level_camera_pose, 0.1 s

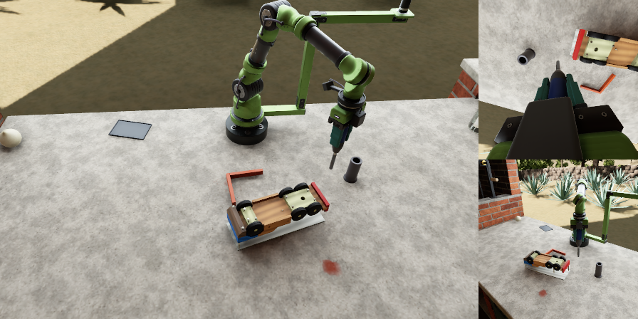R 296 671 742, 0 100 1, -75 1 -66, 33. Camera 1685, 0 71 70, 100 -1 0
R574668435500600501425501434033

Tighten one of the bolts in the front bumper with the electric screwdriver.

R563667429500600501420501439023
